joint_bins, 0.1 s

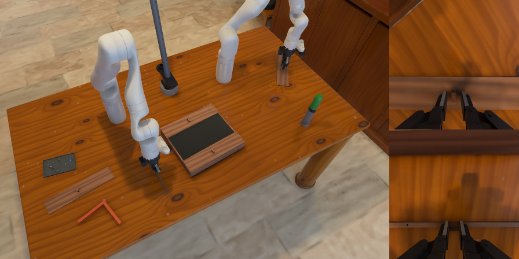R joints 13 37 8 117 -11 27 97, 449 -274 791, 0 0 -100, 100 8 0, 17. L joints -75 35 1 120 -2 25 23, 155 693 797, 0 0 -100, 81 -58 0, 25. Camera 1078 -391 1966, -51 27 -82, 45 89 1

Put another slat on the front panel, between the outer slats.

128 128 128 128 128 128 128 0 127 128 128 128 128 128 128 74
